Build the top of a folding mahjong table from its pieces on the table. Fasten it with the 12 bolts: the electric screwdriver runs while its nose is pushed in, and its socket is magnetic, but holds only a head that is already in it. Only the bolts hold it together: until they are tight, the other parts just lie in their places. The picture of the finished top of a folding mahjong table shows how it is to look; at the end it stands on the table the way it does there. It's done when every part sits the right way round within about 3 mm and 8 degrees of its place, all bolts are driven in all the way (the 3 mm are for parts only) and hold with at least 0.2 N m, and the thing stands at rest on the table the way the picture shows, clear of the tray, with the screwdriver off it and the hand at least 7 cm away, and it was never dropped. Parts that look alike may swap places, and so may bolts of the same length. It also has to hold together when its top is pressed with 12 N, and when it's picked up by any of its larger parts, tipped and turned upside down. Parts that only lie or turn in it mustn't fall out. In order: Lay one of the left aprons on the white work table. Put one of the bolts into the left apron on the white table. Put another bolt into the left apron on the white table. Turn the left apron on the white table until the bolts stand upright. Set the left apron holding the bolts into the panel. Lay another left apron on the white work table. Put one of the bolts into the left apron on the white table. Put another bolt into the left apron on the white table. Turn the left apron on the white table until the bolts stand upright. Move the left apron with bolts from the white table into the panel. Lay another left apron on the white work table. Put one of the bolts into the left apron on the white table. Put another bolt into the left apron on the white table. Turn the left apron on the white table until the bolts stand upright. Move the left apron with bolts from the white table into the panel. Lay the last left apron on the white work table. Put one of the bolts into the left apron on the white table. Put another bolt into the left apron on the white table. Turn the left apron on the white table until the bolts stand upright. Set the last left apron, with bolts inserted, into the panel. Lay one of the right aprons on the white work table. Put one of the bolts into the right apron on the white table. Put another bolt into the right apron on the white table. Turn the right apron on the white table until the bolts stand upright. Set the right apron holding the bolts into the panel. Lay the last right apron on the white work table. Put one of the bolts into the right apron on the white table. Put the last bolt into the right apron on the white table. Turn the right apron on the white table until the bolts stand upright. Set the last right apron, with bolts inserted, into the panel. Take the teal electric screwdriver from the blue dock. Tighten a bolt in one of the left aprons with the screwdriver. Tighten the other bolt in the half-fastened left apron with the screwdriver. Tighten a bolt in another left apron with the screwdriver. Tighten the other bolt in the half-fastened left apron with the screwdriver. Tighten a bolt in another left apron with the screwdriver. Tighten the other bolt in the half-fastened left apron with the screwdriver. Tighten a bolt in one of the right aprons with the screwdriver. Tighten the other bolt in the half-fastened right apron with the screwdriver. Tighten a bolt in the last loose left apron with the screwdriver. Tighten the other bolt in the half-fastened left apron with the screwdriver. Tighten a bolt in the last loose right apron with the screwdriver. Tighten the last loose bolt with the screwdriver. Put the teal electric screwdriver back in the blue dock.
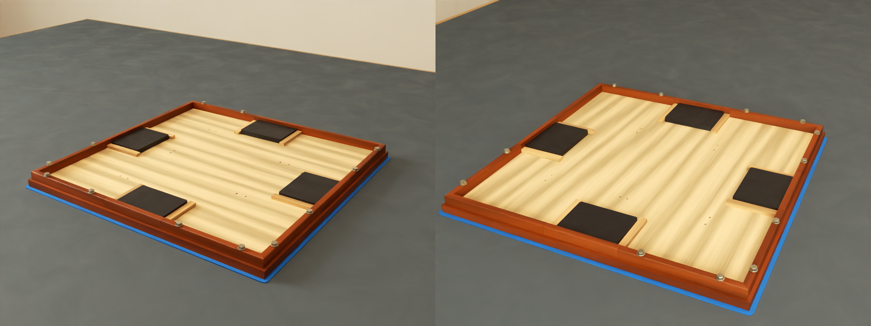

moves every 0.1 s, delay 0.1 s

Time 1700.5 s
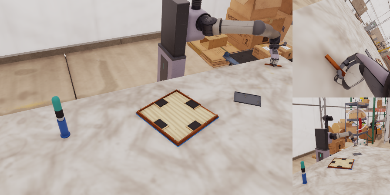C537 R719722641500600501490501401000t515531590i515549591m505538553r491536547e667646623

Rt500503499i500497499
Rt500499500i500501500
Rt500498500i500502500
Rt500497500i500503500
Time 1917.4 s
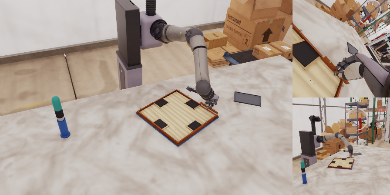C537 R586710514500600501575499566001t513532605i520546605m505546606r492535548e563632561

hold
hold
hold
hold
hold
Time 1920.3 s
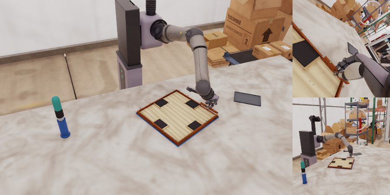C537 R587711515502600499574499567001t513532605i520546605m505546606r492535548e564632562

R505504508496498497500
R504503506
R502503504
R501503502
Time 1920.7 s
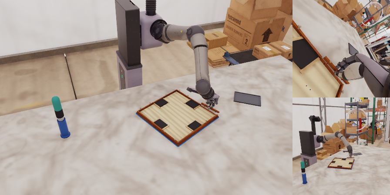C537 R588713517505600496573499568001t513532605i520546605m505546606r492535548e565630563

R500504501
R500504501
R499504501
R499503502
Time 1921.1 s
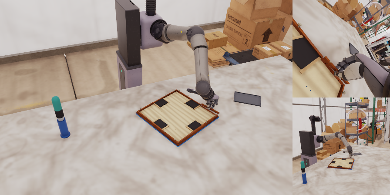C537 R588715517505600496573499568001t513532605i520546605m505546606r492535548e564631563

R499502502
R499502502501500501500
R500502501502500502500
R500502500503500503500
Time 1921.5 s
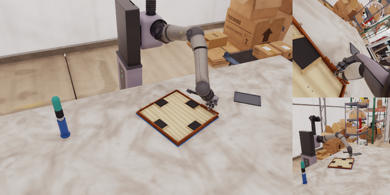C537 R588716518504600496573499568001t513532605i520546605m505546606r492535548e564631562

R500502500503500503500
hold
R500501501501500501500
hold
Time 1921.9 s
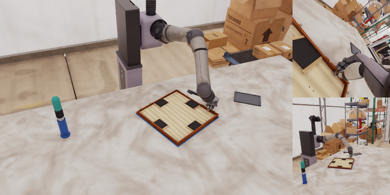C537 R588717517501600500573500568001t513532605i520546605m505546606r492535548e564633562

hold
hold
hold
hold
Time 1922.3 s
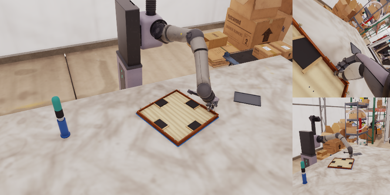C537 R588717517501600500573500568001t513532605i520546605m505546606r492535548e564634561

hold
hold
hold
hold
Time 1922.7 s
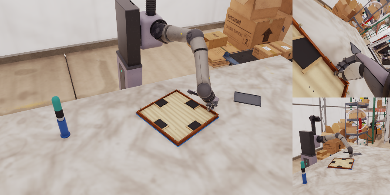C537 R588717517501600500573500568001t513532605i520546605m505546606r492535548e564634561

hold
hold
hold
hold
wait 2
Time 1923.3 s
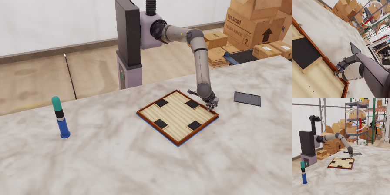C537 R588717517501600500573500568000t513534605i520545605m505546605r492535548e564634561

Rm500496498
hold
hold
hold
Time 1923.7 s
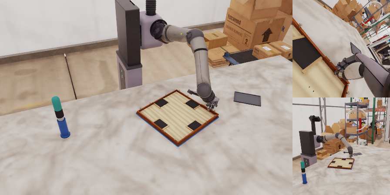C537 R588717517501600500573500568000t513534605i520545605m505545605r492535548e564634561

hold
hold
hold
hold
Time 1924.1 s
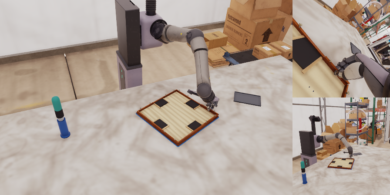C537 R588717517501600500573500568000t513534605i520545605m505545605r492535548e564634561

Rt500506498i499498500
hold
Ri499498499
Rt500506498i500497499
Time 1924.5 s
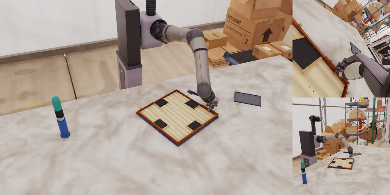C537 R588717517501600500573500568000t513536604i520545605m505545605r492535548e564634561

hold
hold
Ri499497499
hold
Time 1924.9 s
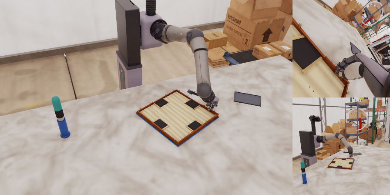C537 R588717517501600500573500568000t513536604i520545605m505545605r492535548e564634561

R499499501500501500500
R499499501500502500500
hold
R499499501500502500500t501506498
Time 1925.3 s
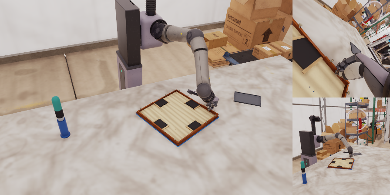C537 R588717517501600500574500567000t513536604i520545605m505545605r492535548e564633561

R499499500500502500500
hold
R499500500
R498500501
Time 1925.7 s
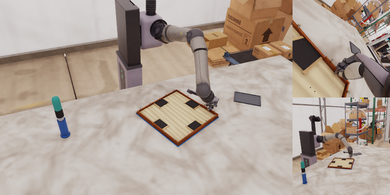C537 R588717517501600500575499566000t513536604i520545605m505545605r492535548e564633561

hold
R499500502
Rt500506498
hold
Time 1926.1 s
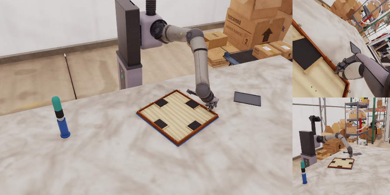C537 R587717517501600500575499566000t513536604i520545605m505545605r492535548e564633561

Rt500504498i500498499m500497499
Rt500501500i500499500m500499500
Rt500499500i500501500m500501500
Rt500498500i500503500m500503500
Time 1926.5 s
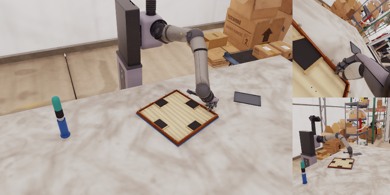C537 R587717517501600500575499566000t513536604i520545605m506545605r492535548e564633561

Rt501497500i500504500m500504500
Rt501497500i500504500m500504500
Rt500496500i500502500m500501500r500499502
Rr500499504
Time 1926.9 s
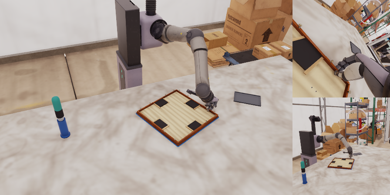C537 R587717517501600500575499566004t513533604i520549605m506549605r492535548e564633561

Rt500497500r500499505
Rt500498500m500501500r500499505
Rm500501500
hold
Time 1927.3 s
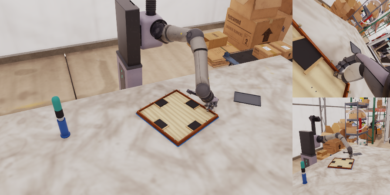C537 R587717517501600500575499566007t513529604i520549605m506549605r492534554e564633561

Rr500500501
hold
hold
hold
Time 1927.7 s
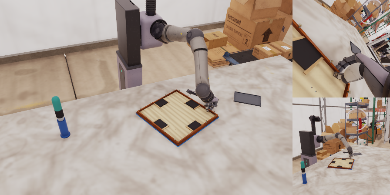C537 R587717517501600500575499566008t513529604i520549605m506550605r492534555e564633561

hold
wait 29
Rt500498500i500502500m500501500
hold
Rt500495500i500505500m500505500
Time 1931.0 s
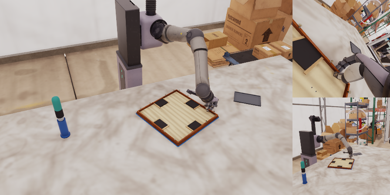C537 R587717517501600500575499566009t513529604i520550605m506550605r492534555e564633561

hold
hold
hold
R500497501
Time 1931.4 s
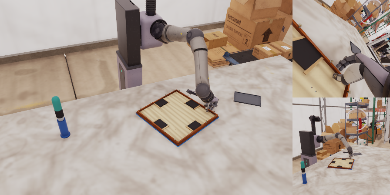C537 R587717517501600500575499566018t513524604i520555605m506555605r492534555e564633561

R500494501
R500489501
R500483501e498490503
R500479501
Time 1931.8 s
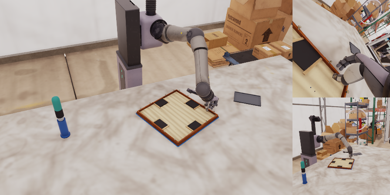C537 R587715517501600500575499566018t513524604i520555605m506555605r492534555e564633562

R500478501
R499482501500501500500
R500487501
R500492501
